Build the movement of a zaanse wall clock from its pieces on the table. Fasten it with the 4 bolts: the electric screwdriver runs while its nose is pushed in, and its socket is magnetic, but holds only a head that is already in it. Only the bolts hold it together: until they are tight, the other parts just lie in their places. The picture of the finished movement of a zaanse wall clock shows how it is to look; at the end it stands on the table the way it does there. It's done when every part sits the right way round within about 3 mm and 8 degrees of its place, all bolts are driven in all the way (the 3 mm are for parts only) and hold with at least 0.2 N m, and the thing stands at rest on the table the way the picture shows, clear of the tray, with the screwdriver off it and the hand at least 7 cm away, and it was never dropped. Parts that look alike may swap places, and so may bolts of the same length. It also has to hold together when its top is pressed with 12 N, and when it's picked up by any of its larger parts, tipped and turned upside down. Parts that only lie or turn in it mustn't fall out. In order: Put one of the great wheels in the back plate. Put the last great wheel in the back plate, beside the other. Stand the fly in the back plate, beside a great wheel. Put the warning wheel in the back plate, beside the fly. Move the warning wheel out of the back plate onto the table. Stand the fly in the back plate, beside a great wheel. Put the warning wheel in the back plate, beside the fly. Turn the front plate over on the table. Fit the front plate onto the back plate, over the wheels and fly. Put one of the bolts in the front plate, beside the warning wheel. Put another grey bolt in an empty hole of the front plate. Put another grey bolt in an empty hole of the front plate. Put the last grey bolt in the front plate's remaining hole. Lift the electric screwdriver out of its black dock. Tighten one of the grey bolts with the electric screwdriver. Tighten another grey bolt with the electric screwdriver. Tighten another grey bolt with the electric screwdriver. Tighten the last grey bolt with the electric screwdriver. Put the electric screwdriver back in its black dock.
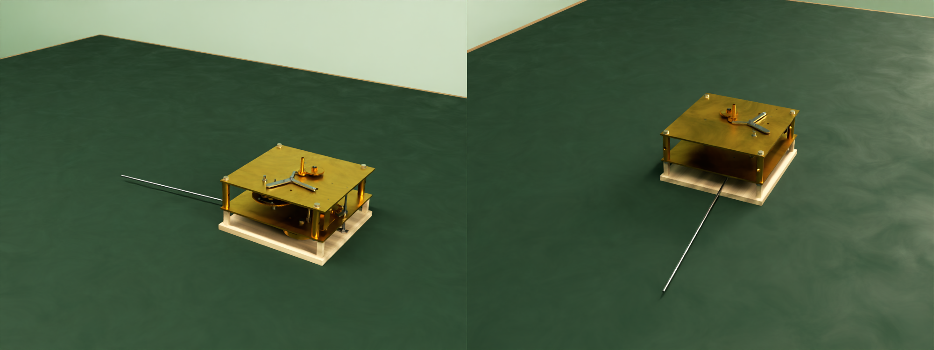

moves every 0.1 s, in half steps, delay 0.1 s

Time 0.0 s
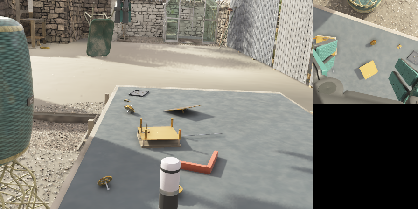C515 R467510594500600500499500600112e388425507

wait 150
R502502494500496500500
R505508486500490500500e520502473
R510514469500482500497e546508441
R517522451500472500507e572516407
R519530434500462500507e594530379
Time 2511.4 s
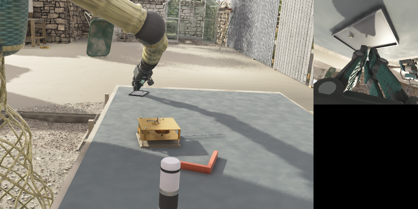C515 R476593701468572562411499455006e493512553

R522480424479502496500
R524484409477502495500
R527484404475502494500e537438452
R528486402473502495500
R528486402471502494500e528444456
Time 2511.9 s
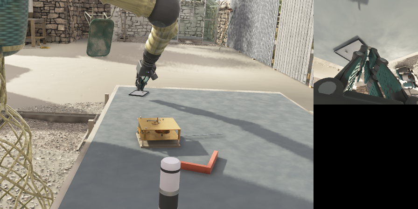C515 R482589678474584547409495459006e504496541

R528488402471502494500
R527490401473504495500e519448458
R527484401474504493500e518450457
R527484401474504493500
R528486399472504492500e513454461
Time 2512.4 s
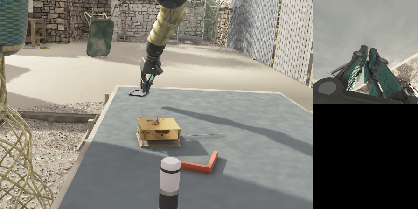C515 R490585651481595526407492464006e510481528

R528486402472504492500
R527486401474504493500e509456463
R528484399474504493500
R527482401472504492500e506460464
R528482402472504492500
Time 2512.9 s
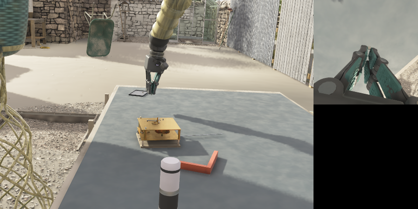C515 R497581623489599504405491470006e513468516

R527484401473504490500e502464466
R528482402473504490500
R527484401473504490500e500468467
R527484404473504490500
R527486404473504490500e499472468
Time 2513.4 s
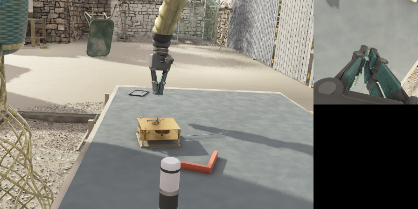C515 R505576596498598481403493476006e514458505

R527488401473504490500
R527486401476504490500e497474467
R525490404476504490500
R526492410476504490500e495484473
R523504422478502491500
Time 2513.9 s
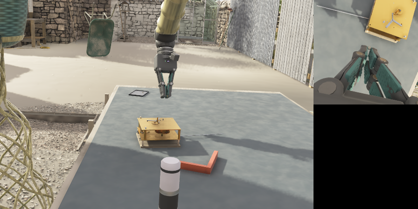C515 R512573570506591460402498481006e513450496

R518514441484502492500
R510528461490502494500e498516499
R506532483495500497500
R503534492
R498532499498500499500
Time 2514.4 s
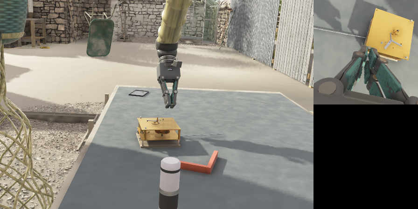C515 R516580558510586450402501482006e513453494

R498526503e502520508
R501516503
R500506500
R500500500
hold
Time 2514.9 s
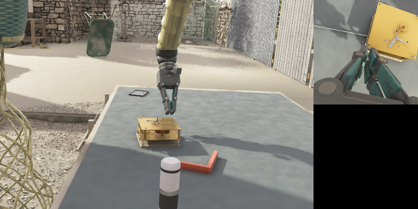C515 R516584558510586450402501483006e513456496

hold
hold
hold
hold
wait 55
R499500497502500501500
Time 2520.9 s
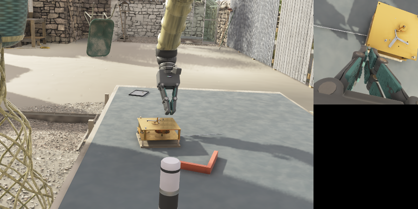C515 R516584558510586450402501483006e513456496

R497502493
R496504491504500500500
R497506489504500500500
R499506490506500501500
R498504492504500500500
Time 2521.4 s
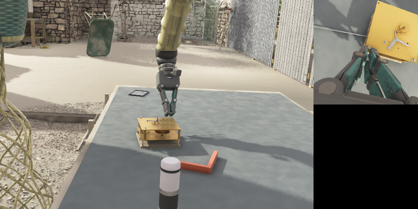C515 R515585556509587452402501483006e513456493

R499502494503500499500
R499500497
R498500499
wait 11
R500500500
R500502500
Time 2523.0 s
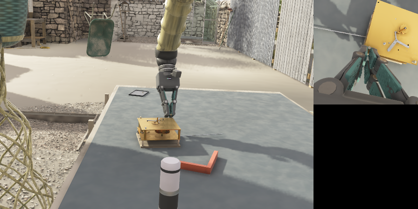C515 R515586554509588454402501483006e512456490

hold
R499502502
R499502502
R500502500
R500502500
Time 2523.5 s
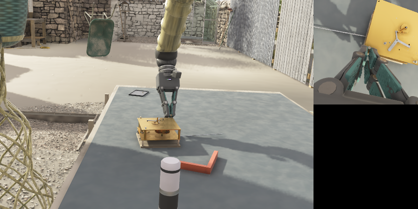C515 R515587554509588454402501483006e513456490

hold
R499502502
R499502502
R499500502
hold
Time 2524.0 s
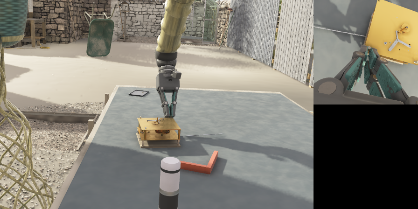C515 R515587554509588454402501483006e513456491

hold
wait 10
R500498500
R503498499502500501500
R506496499502500504500
R506496499
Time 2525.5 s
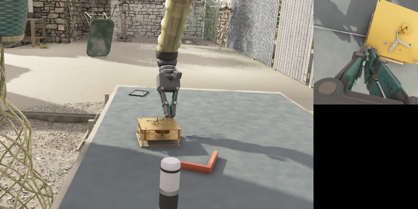C515 R516587554509589455402501483006e513456490

hold
hold
hold
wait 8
R497502501500498500500
R497504501499494497500
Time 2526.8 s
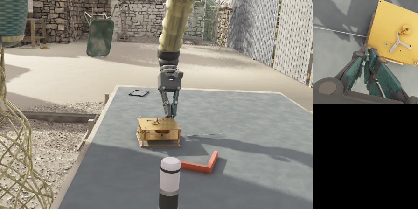C515 R516587554508589455402500483006e512456490

R497504501
hold
hold
hold
hold
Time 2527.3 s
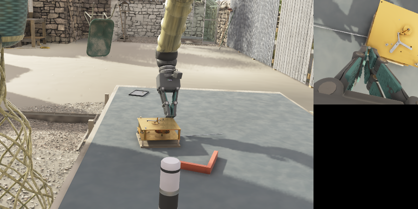C515 R516587554510589455402501480006e513456490

hold
hold
hold
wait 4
R502500501500502500500
R503500502500506500500
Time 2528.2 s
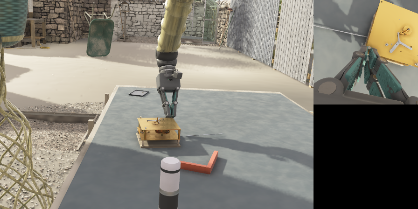C515 R516587554510589455402501480006e513456490

R501498503500506500500
R499498502500504500500
hold
hold
hold
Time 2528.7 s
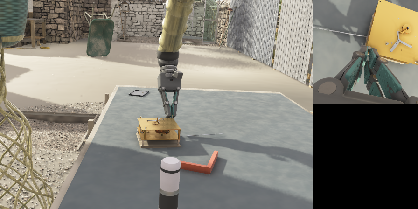C515 R516587554508589454401501484006e513456491

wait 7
R500500500
R500502500498500499500
R500504500497500501500
hold
hold
hold
hold
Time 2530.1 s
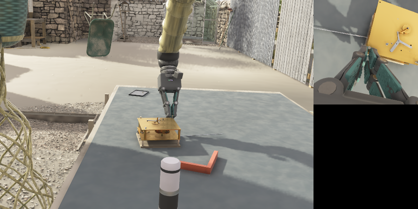C515 R516587554508588453401500484006e513456492

hold
hold
hold
hold
hold
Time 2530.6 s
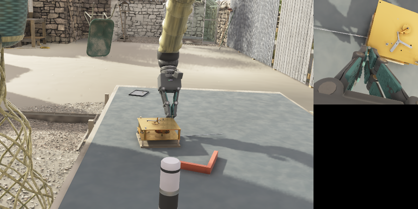C515 R516587554508588453401500484006e513456492

hold
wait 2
R497498501504498498500
R497496501504496498500
hold
hold
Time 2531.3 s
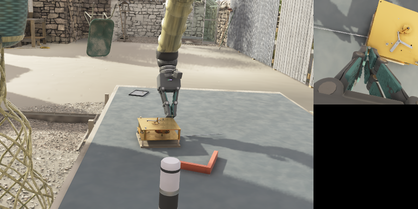C515 R516587554510588454402502482006e513456491

hold
hold
hold
hold
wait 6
R499502502501504503500
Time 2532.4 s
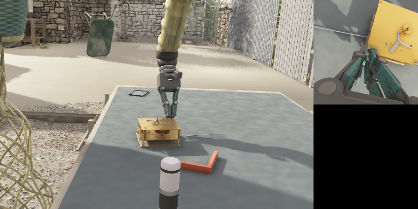C515 R516587554510588454402502482006e513455491

R500504500502506504500
hold
hold
hold
hold
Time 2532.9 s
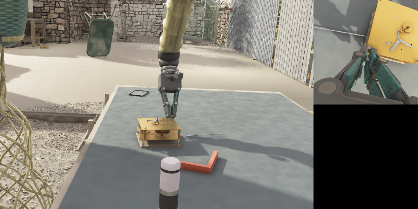C515 R516587554507589455401500484006e513456490

hold
hold
hold
hold
hold
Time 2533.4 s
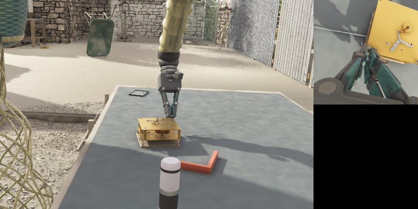C515 R516587554507589455401500484006e513456490

hold
hold
hold
hold
hold
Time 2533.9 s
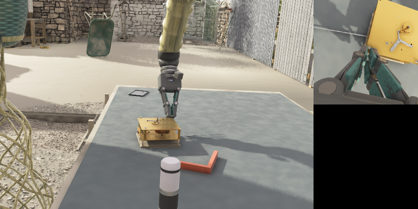C515 R516587554507589455401500484006e513456490

hold
hold
hold
R498500499500496500500
R498502499498494499500
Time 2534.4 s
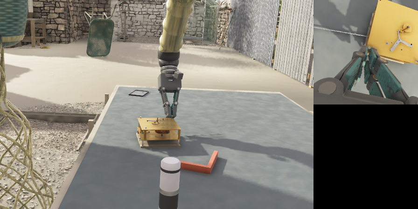C515 R516587554507589455401500484006e513456490

hold
hold
R498500499
hold
hold
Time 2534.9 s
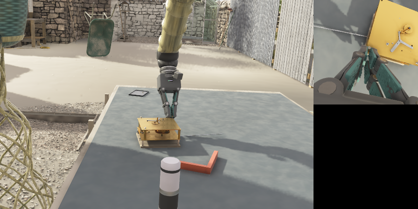C515 R516588554509589455402501482006e513456491

hold
hold
hold
hold
hold
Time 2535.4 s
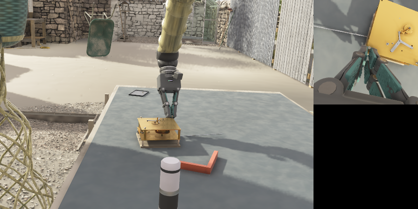C515 R516588554509589455402501482006e513456491

hold
hold
hold
hold
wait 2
R498500499500500500514
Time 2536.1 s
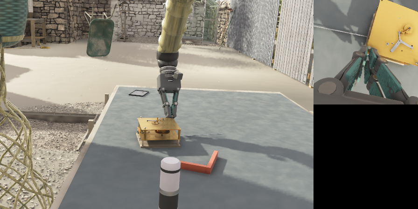C515 R516588554509589455402501482006e513456491

R498500499500500500506
hold
hold
hold
hold
